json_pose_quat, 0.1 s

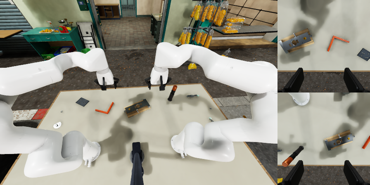R 356 -164 345, 0 0 -100, 0 100 0, 89. L 425 182 299, 0 0 -100, 0 100 0, 89. Camera -83 -6 805, 65 -5 -76, -8 -100 0
{"right": {"position": [0.356, -0.164, 0.345], "rotation": [0.000, 0.000, -1.000, 0.000], "gripper": 0.089}, "left": {"position": [0.425, 0.182, 0.299], "rotation": [0.000, 0.000, 1.000, 0.000], "gripper": 0.089}}

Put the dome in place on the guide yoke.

{"right": {"position": [0.356, -0.165, 0.346], "rotation": [0.000, -0.008, -1.000, 0.000]}, "left": {"position": [0.425, 0.185, 0.299], "rotation": [0.000, -0.009, 1.000, 0.000]}}
